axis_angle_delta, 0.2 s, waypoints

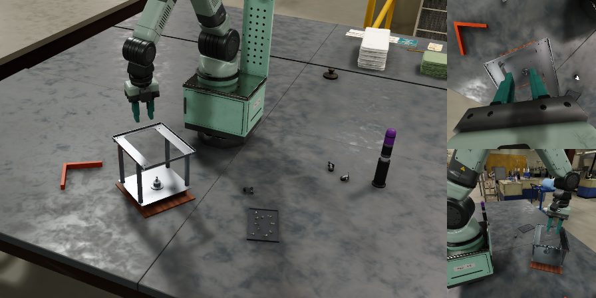R 407 -106 259, -10 -5 -99, -74 67 5, 34. Camera 1627 648 1026, -79 -31 -53, -39 92 4

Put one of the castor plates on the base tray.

position: -2.5 -4.1 -1.8; rotation: 0.28 -0.19 -0.94 8.0; gripper: 3.4
